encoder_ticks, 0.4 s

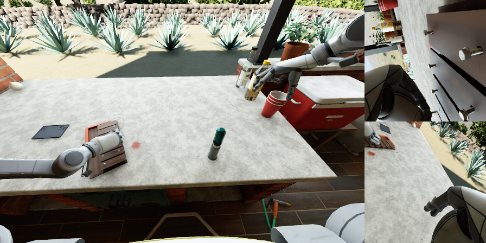R joints 121 101 -112 118 123 -51 -20, 539 -378 281, 0 0 -100, 64 77 0, 104, tips 9 -10 133, 26 112 135, 7 112 136, -11 43 71. L joints 61 88 -112 126 -52 -44 63, 536 327 46, 82 32 -47, -35 94 1, 0, tips 19 -45 122, 19 -56 124, 7 -47 75, -11 -44 67. Torso joints 610. Base. Camera 134 -4 550, 69 -3 -72, -4 -100 0
3429,3197,776,3393,3448,1463,1824,104,9,-10,133,26,112,135,7,112,136,-11,43,71,2737,3045,772,3483,1452,1552,2761,0,19,-45,122,19,-56,124,7,-47,75,-11,-44,67,610,0,0,2048

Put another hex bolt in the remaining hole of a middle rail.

3429,3197,776,3393,3448,1463,1824,103,9,-10,134,26,112,135,7,112,136,-11,43,70,2709,3039,787,3466,1392,1529,2812,0,19,-47,121,19,-53,123,7,-48,75,-11,-44,68,610,0,0,2048
